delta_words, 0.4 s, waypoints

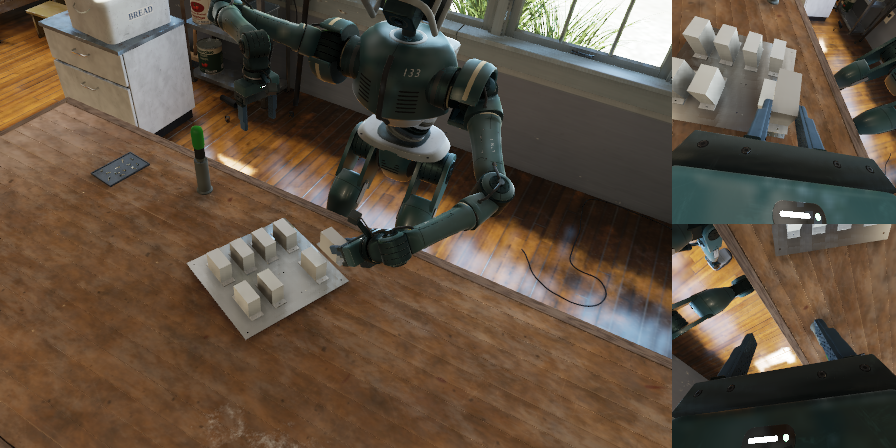R -161 807 1254, -1 100 0, -72 -1 -69, 82. L 66 947 934, -49 61 62, 79 0 62, 32. Base. Camera 1091, 4 68 73, 100 -5 0

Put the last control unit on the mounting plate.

R left 2 down 1 tipaway 0 L left 1 down 1 tipaway 0 close 32 B540457500
